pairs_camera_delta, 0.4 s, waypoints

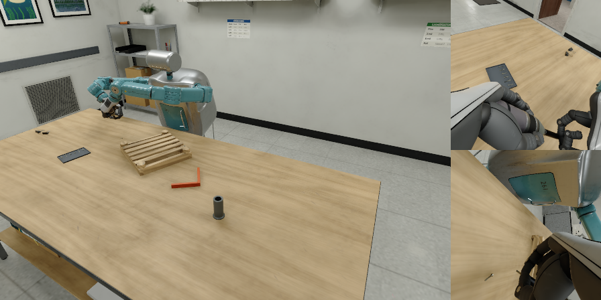R -676 -186 1685, 9 99 -7, 98 -7 19, 0, tips 17 40 106, 20 50 107, 7 45 63. L -658 -221 1582, -8 25 96, 72 -65 23, 25, tips 20 -27 123, 23 -68 124, 6 -67 124. Base. Camera 761, -2 -87 -49

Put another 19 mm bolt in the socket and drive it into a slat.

R: position x=+0 y=+1 z=+1 rotation rx=+0.0 ry=+0.0 rz=+0.0 thumb thumb_x=+1 thumb_y=+4 thumb_z=-2 index index_x=+0 index_y=-3 index_z=-2 middle middle_x=+0 middle_y=+0 middle_z=+0 | L: position x=-2 y=+0 z=+0 rotation rx=+1.1 ry=-1.6 rz=-5.4 grip=-15 thumb thumb_x=+1 thumb_y=-31 thumb_z=-13 index index_x=-3 index_y=+16 index_z=-5 middle middle_x=+0 middle_y=+15 middle_z=-8 | base forward=+0 left=+0 turn_left=+0.0
